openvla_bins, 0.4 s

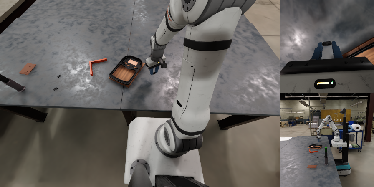R 90 -145 743, 1 48 88, -89 41 -21, 28. Base. Camera 658, 0 -48 -88

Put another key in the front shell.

70 89 149 127 164 194 56 128 128 128
